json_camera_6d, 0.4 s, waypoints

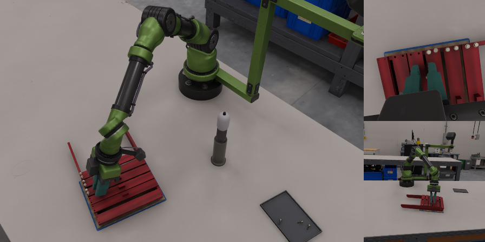R -228 187 988, -29 76 58, -47 -64 61, 14. Camera 910, 0 -68 -73
{"arm": {"position": [-0.228, 0.187, 0.988], "rotation": [-0.832, 0.095, -0.546, -0.471, -0.640, 0.606], "gripper": 0.014}}

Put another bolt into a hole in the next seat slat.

{"arm": {"position": [-0.224, 0.183, 0.980], "rotation": [-0.593, 0.352, -0.724, -0.780, -0.476, 0.407], "gripper": 0.014}}
